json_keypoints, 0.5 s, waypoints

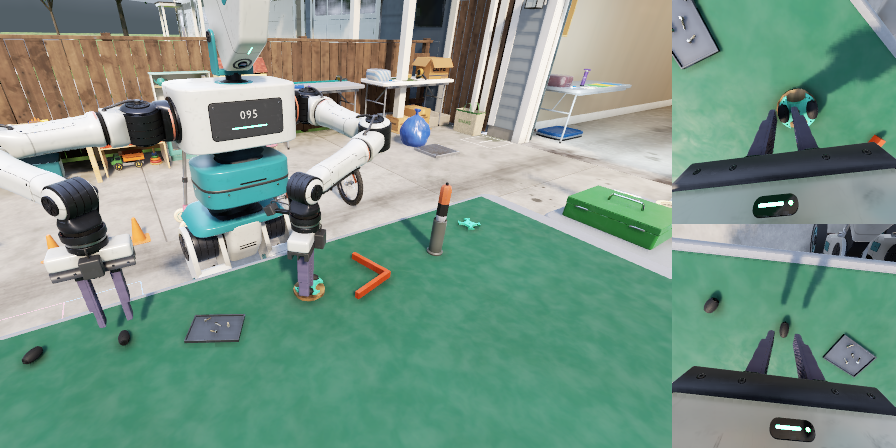R 357 -413 72, 2 0 -100, 14 99 0, 36. L 458 -24 36, 0 -1 -100, -68 73 0, 28. Base. Camera 1038 -371 583, -70 53 -48, 59 81 2
{"right": {"points": [354.9, -413.0, 191.8, 353.5, -440.6, 71.8, 361.3, -385.5, 71.9]}, "left": {"points": [458.5, -22.6, 156.0, 441.7, -6.0, 35.9, 474.5, -41.1, 36.1]}, "base": [0.0, 0.0, 0.000]}

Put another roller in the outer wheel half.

{"right": {"points": [355.6, -413.2, 164.2, 354.1, -440.8, 44.2, 362.0, -385.7, 44.3]}, "left": {"points": [451.2, 40.0, 206.7, 432.8, 54.9, 86.6, 468.5, 22.9, 86.8]}}
